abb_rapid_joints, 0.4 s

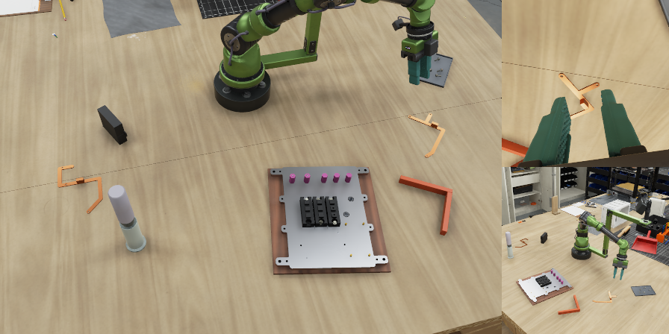R joints -39 44 56 94 -82 74 70, 169 471 110, 31 13 -94, -41 91 -1, 33. Camera 1047 -240 1033, -59 15 -79, 24 97 0
MoveAbsJ [-38.8,43.7,56.1,93.6,-81.7,74.4,69.8], vmax, fine, tool0;
g_MoveTo 33.0;

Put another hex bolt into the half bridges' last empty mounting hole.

MoveAbsJ [-44.9,52.3,59.2,87.8,-84.4,66.1,44.0], vmax, fine, tool0;
